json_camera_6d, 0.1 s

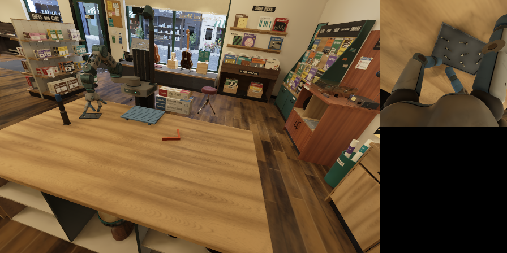R -806 -143 1357, -5 86 50, -97 -16 18, 18, tips 0 -18 157, 124 0 138, 0 18 158, -124 0 138. Base. Camera 695, 10 -85 -51
{"arm": {"position": [-0.806, -0.143, 1.357], "rotation": [-0.237, 0.478, -0.846, -0.970, -0.161, 0.181], "gripper": 0.018, "thumb": [0.000, -0.018, 0.157], "index": [0.124, 0.000, 0.138], "middle": [0.000, 0.018, 0.158], "ring": [-0.124, 0.000, 0.138]}, "base": [0.000, 0.000, 0.000]}

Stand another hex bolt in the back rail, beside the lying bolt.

{"arm": {"position": [-0.810, -0.128, 1.353], "rotation": [-0.245, 0.476, -0.845, -0.969, -0.134, 0.206], "gripper": 0.017, "thumb": [0.000, -0.018, 0.157], "index": [0.124, 0.000, 0.138], "middle": [0.000, 0.019, 0.157], "ring": [-0.124, 0.000, 0.138]}, "base": [0.000, 0.000, 0.000]}
